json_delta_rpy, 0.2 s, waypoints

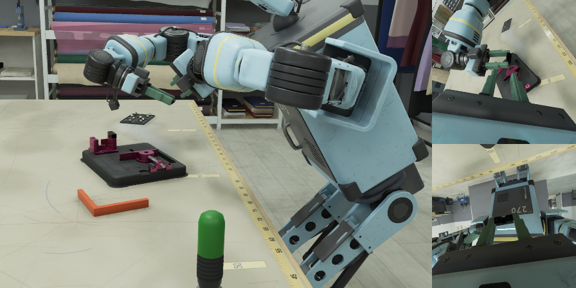R 439 -45 209, -90 21 -39, -19 -98 -9, 38. L 418 49 258, 27 -84 -46, -66 19 -73, 29. Base. Camera 554 1347 488, -17 -95 -28, -99 17 4

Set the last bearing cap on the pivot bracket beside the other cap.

{"right": {"position": {"x": 6.2, "y": 30.2, "z": 13.1}, "rotation": {"roll": -3.6, "pitch": 5.9, "yaw": -5.2}, "grip": 0.26}, "left": {"position": {"x": 0.0, "y": 0.0, "z": -0.4}}}
